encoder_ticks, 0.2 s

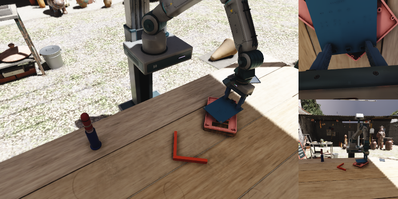R joints -29 47 -25 95 26 45 82, 595 106 79, -1 0 -100, -100 1 1, 64. Torso joints 505. Base. Camera 940 -530 688, -63 35 -69, 50 87 -2
1721,2582,1762,3129,2347,2561,2983,64,505,0,0,2048

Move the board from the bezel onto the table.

1720,2582,1761,3129,2345,2560,2981,54,505,0,0,2048
